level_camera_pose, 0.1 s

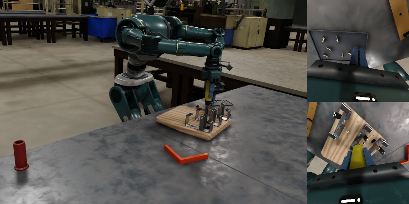R 292 413 1363, 1 100 0, 24 0 -97, 33. L 398 578 1740, 0 100 0, -99 0 -10, 3. Base. Camera 1353, 2 33 94, 100 -5 0
R573603591501600500524500403033 L600644685500600500401500490003 B500500500

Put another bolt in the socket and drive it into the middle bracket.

R573605591501600500524500403000 L600644685500600500401500490000
